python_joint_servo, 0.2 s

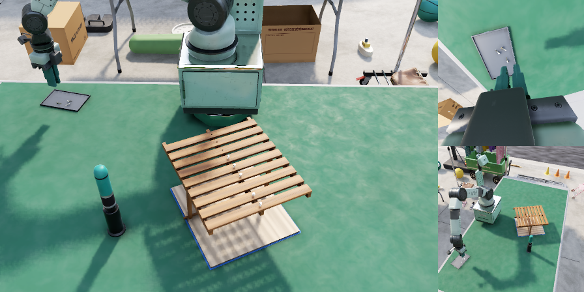R joints 102 53 18 93 -25 37 -145, 5 -560 114, 0 -2 -100, 96 -27 0, 11. Camera 1165 22 910, -73 -2 -68, -2 100 0
arm.servo_j([1.779, 0.923, 0.322, 1.629, -0.436, 0.646, -2.529])
arm.gripper.move(0.011)

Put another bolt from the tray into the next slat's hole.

arm.servo_j([1.799, 1.020, 0.322, 1.579, -0.489, 0.615, -2.621])
